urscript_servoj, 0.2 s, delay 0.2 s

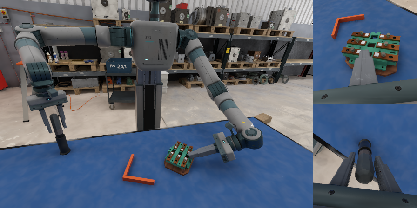R joints 92 85 -112 112 -97 72 -3, 436 -545 150, 0 0 -100, 51 -86 0, 46. L joints 47 12 -34 41 -88 93 -102, 651 43 62, -30 -82 -49, -94 35 -1, 0. Torso joints 775. Base. Camera 1069 -253 551, -86 24 -44, 25 97 4
servoj([1.6139, 1.4838, -1.9580, 1.9507, -1.7012, 1.2494, -0.0487]) # right
rq_move(164) # right
servoj([0.8285, 0.2030, -0.5871, 0.7239, -1.5425, 1.6252, -1.7777]) # left
rq_move(255) # left
set_torso([0.775])
set_base([0.000, 0.000, 0.0000])

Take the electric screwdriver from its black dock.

servoj([1.6106, 1.4776, -1.9783, 1.9444, -1.7090, 1.2242, -0.0501]) # right
servoj([0.8276, 0.1998, -0.5899, 0.7142, -1.5532, 1.6221, -1.7832]) # left
set_base([0.000, 0.000, -0.0002])
